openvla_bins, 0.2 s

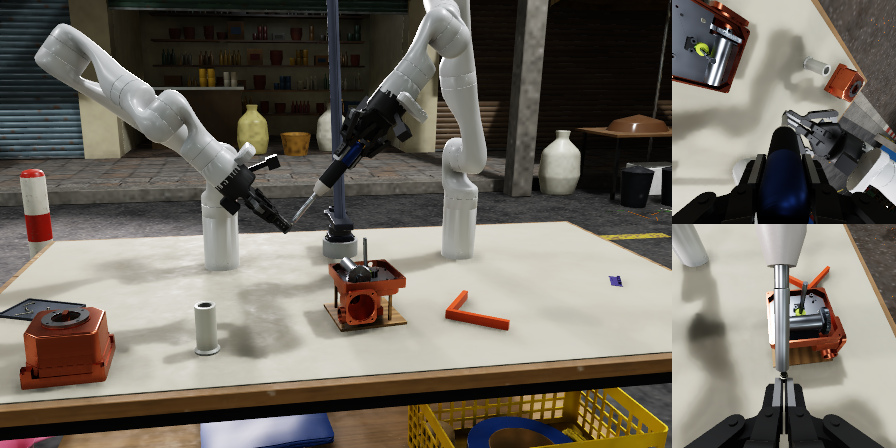R -117 -3 1229, 69 66 29, 16 25 -95, 2. L 27 -144 1217, -62 78 9, -57 -38 -73, 32. Camera 513, 0 -97 -25

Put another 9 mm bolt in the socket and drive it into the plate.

130 124 128 128 128 128 0 128 128 128 128 128 128 1
